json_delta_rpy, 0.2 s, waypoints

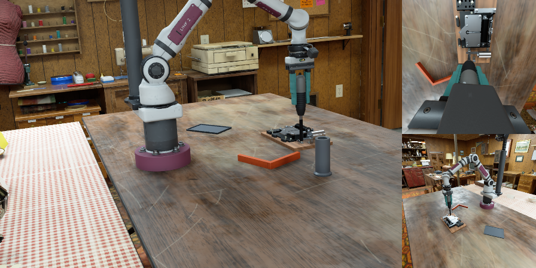R 444 -64 152, 0 -1 -100, 99 -10 0, 32. Camera -315 -1402 450, 29 92 -25, 95 -32 -7

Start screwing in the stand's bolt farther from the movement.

{"arm": {"position": {"x": -0.2, "y": -0.1, "z": 1.0}, "rotation": {"roll": 0.0, "pitch": 0.1, "yaw": 0.0}, "grip": 0.00}}
